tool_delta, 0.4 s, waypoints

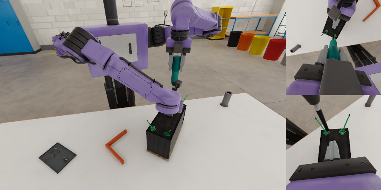R 129 407 489, 26 69 68, 93 0 -36, 0. L 139 229 546, 0 100 -1, -97 0 23, 36. Base. Camera 1334, -2 56 83, 100 4 0

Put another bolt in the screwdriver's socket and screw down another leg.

R498500502500500500500 L495501508500500500464 B500500500
